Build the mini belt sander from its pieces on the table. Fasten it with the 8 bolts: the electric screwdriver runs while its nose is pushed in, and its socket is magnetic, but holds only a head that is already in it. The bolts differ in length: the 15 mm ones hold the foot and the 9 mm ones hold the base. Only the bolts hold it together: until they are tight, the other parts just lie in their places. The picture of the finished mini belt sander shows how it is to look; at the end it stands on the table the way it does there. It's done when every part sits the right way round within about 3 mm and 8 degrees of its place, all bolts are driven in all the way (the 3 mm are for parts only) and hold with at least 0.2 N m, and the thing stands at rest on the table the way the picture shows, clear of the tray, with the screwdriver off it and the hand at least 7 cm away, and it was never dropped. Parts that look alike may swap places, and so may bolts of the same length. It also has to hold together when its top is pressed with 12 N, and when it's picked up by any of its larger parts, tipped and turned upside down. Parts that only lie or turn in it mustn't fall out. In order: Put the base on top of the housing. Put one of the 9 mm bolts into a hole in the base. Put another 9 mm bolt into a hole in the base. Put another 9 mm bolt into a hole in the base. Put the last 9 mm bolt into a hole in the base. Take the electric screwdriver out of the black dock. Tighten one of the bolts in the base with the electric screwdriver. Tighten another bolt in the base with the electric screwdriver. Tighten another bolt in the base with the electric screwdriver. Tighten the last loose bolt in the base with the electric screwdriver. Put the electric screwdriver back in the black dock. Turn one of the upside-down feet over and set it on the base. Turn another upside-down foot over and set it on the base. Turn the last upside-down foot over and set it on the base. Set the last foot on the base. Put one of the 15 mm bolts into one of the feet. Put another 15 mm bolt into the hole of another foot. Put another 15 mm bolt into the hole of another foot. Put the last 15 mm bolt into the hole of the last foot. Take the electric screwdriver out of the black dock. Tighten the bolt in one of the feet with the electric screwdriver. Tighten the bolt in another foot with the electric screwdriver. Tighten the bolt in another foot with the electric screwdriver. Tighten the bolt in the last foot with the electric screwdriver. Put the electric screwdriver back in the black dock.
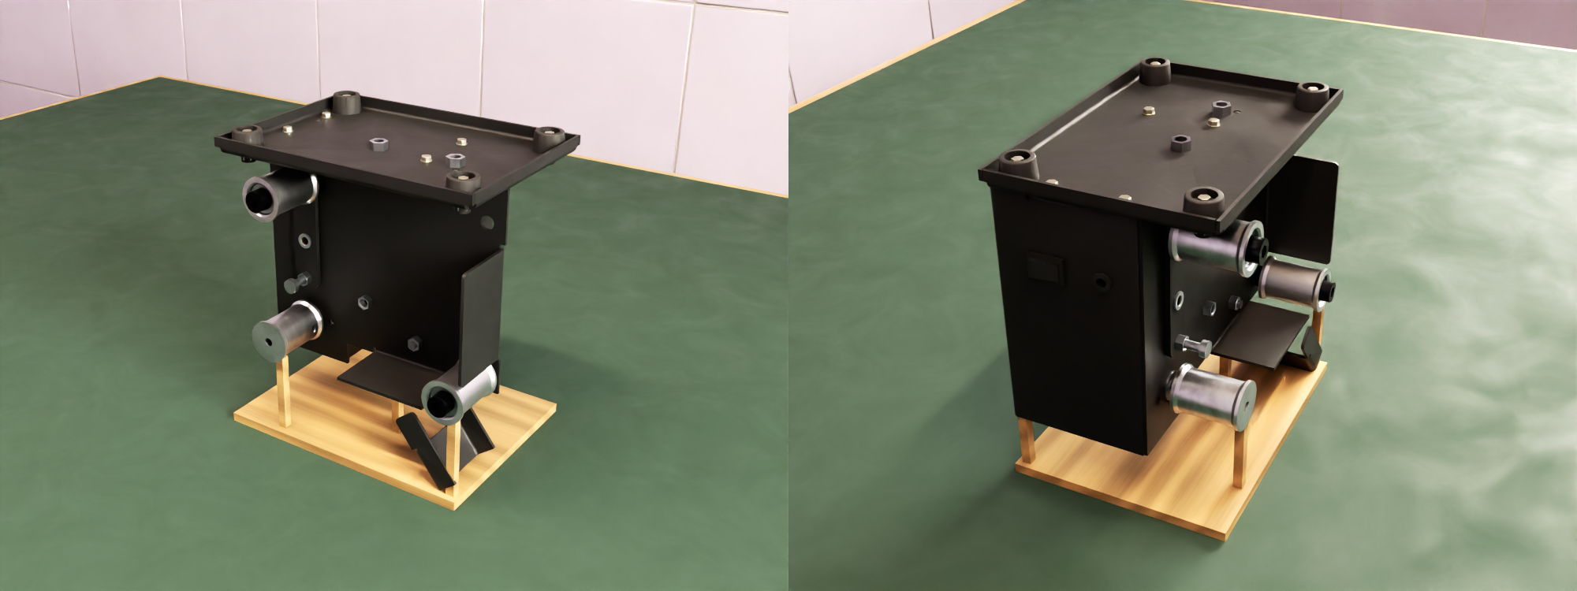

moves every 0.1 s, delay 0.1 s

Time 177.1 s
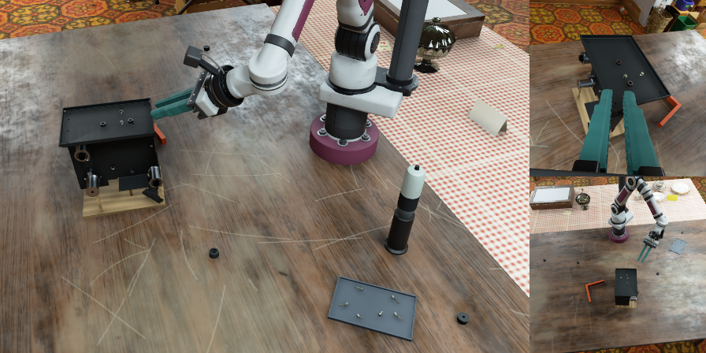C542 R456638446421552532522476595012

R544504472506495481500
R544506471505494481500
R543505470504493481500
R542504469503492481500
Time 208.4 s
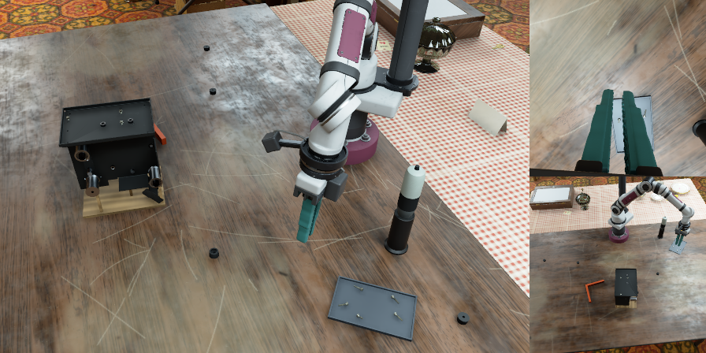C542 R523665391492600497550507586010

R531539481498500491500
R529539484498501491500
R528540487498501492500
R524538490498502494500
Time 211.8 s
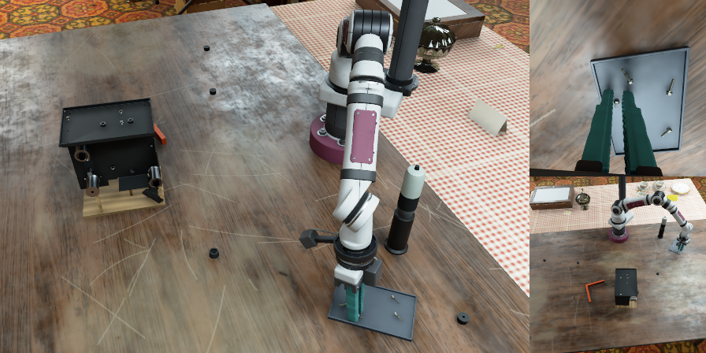C542 R545701379511599492553500585010

hold
hold
hold
hold
hold
hold
R500501500500500500490
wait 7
R500500500
R499498501
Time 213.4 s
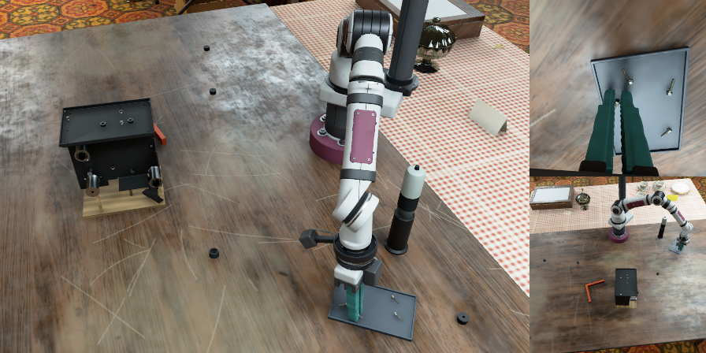C542 R545701379511599492553500585006

R499495501
R500492500
R501492500
hold
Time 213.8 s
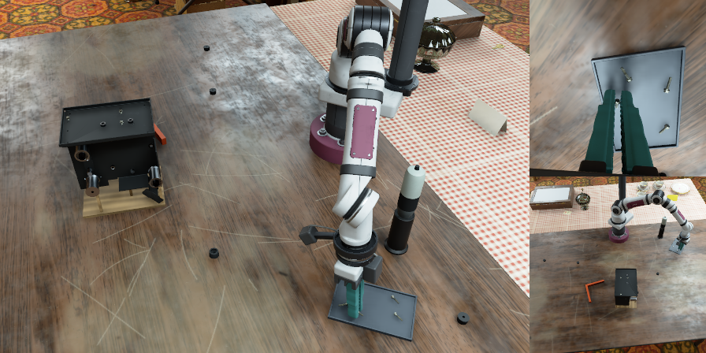C542 R545699380511599492553501585006

hold
hold
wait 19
R500497500
R499490500
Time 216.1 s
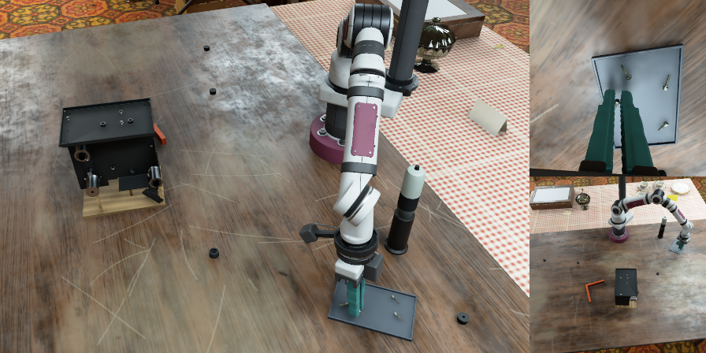C542 R545698380511599492553500585006

R495481500501500501500
R488472503501499502500
R481464506501498504500
R476461509501497506500
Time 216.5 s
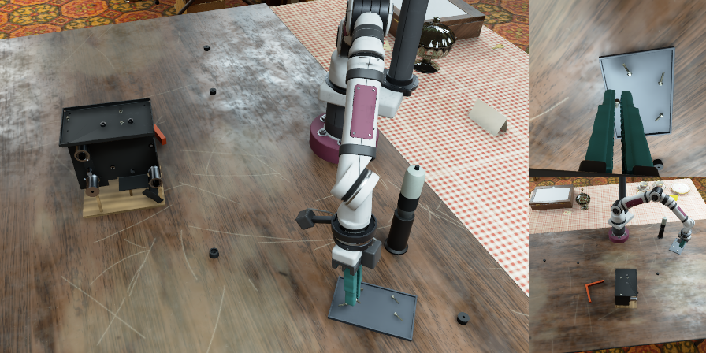C542 R542688380509599493552501585006

R473459511502497507500
R470457514502498507500
R469456516502499507500
R469458518502500508500
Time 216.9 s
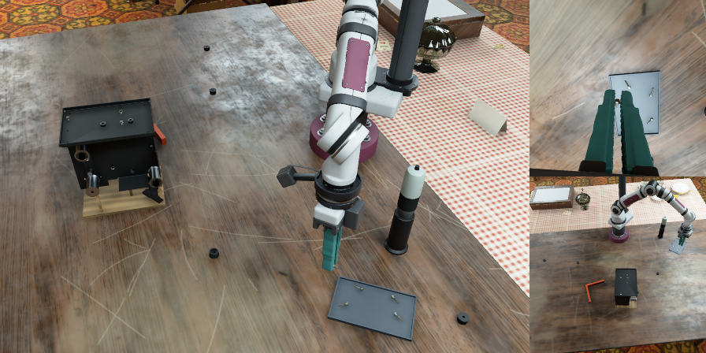C542 R530670386501600494549505587006

R468462519503500509500
R466465520503501510500
R464468522503501510500
R463472523503501511500
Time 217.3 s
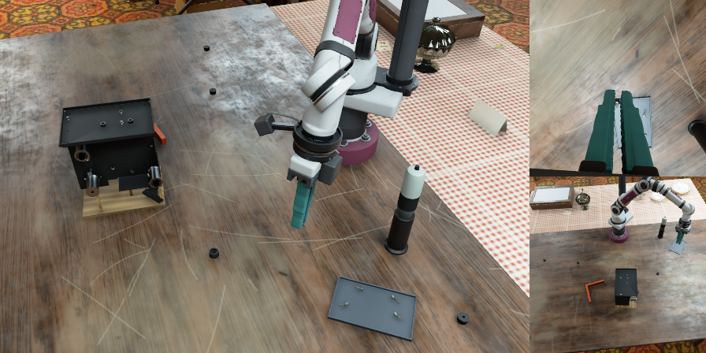C542 R516654394488599496549509587006

R462475524503502512500
R460479526503502512500
R459482527504502513500
R458486527504501513500
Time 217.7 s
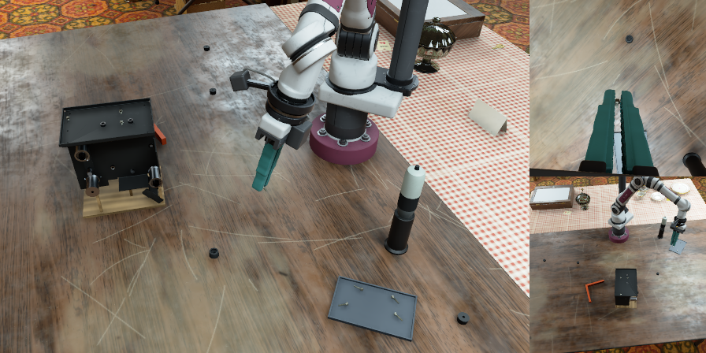C542 R500644405472596500549514586006

R457489527505501514500
R456492526505500514500
R455494526505500514500
R454495525505499515500
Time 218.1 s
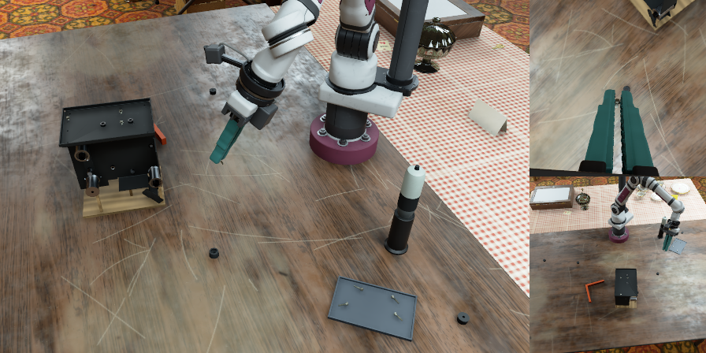C542 R481640416455589506546518587006

R453495524506499515500
R453496525506498515500
R453497527507498515500
R453497527507497514500
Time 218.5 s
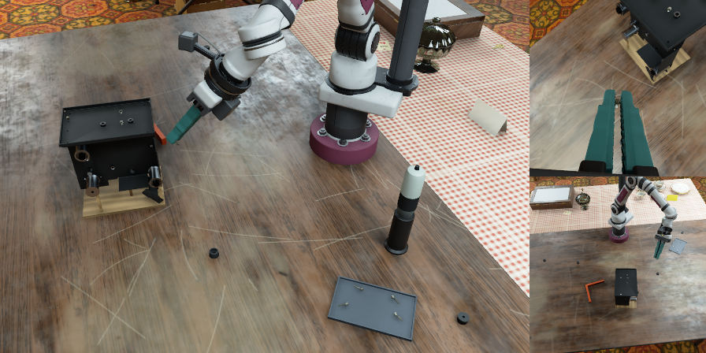C542 R462638427438577511540519589006

R453497525507496514500
R453498525507496514500
R453499524508496514500
R453501522508495513500
